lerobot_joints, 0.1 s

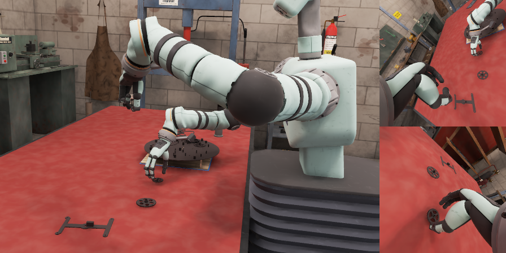R joints 47 30 -43 96 73 -75 15, 497 -30 32, 0 0 -100, 50 87 0, 47, tips 13 10 104, 20 69 106, 5 69 105. L joints 62 86 -31 109 126 -82 18, 490 281 311, 0 0 -100, -70 71 0, 7, tips 14 -25 90, 15 -53 91, 5 -37 62. Torso joints 219. Base. Camera 209 1106 501, 16 -96 -25, -98 -17 5
{"right_j1.pos": 46.8, "right_j2.pos": 30.4, "right_j3.pos": -43.2, "right_j4.pos": 96.4, "right_j5.pos": 72.6, "right_j6.pos": -75.0, "right_j7.pos": 15.4, "right_grip.pos": 58, "right_thumb_x.pos": 12.7, "right_thumb_y.pos": 9.6, "right_thumb_z.pos": 104.4, "right_index_x.pos": 19.7, "right_index_y.pos": 69.1, "right_index_z.pos": 105.6, "right_middle_x.pos": 5.4, "right_middle_y.pos": 69.1, "right_middle_z.pos": 105.4, "left_j1.pos": 61.8, "left_j2.pos": 86.3, "left_j3.pos": -31.3, "left_j4.pos": 108.8, "left_j5.pos": 126.4, "left_j6.pos": -81.7, "left_j7.pos": 17.9, "left_grip.pos": 9, "left_thumb_x.pos": 14.4, "left_thumb_y.pos": -25.3, "left_thumb_z.pos": 90.5, "left_index_x.pos": 15.0, "left_index_y.pos": -52.9, "left_index_z.pos": 91.2, "left_middle_x.pos": 5.4, "left_middle_y.pos": -37.0, "left_middle_z.pos": 62.1, "t1.pos": 218.5, "forward.pos": 0.0, "left.pos": 0.0, "turn_left.pos": 0.0}

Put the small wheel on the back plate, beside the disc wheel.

{"right_j1.pos": 46.5, "right_j2.pos": 30.3, "right_j3.pos": -43.3, "right_j4.pos": 96.0, "right_j5.pos": 72.2, "right_j6.pos": -74.5, "right_j7.pos": 14.9, "right_grip.pos": 59, "right_thumb_x.pos": 12.8, "right_thumb_y.pos": 9.3, "right_thumb_z.pos": 104.4, "right_index_x.pos": 19.6, "right_index_y.pos": 69.4, "right_index_z.pos": 105.6, "right_middle_x.pos": 5.3, "right_middle_y.pos": 69.1, "right_middle_z.pos": 106.1, "left_j1.pos": 61.8, "left_j2.pos": 86.3, "left_j3.pos": -31.3, "left_j4.pos": 108.8, "left_j5.pos": 126.4, "left_j6.pos": -81.7, "left_j7.pos": 17.9, "left_grip.pos": 9, "left_thumb_x.pos": 14.4, "left_thumb_y.pos": -25.3, "left_thumb_z.pos": 90.5, "left_index_x.pos": 15.0, "left_index_y.pos": -52.8, "left_index_z.pos": 91.1, "left_middle_x.pos": 5.4, "left_middle_y.pos": -37.1, "left_middle_z.pos": 61.7, "t1.pos": 218.5, "forward.pos": 0.0, "left.pos": 0.1, "turn_left.pos": 0.0}
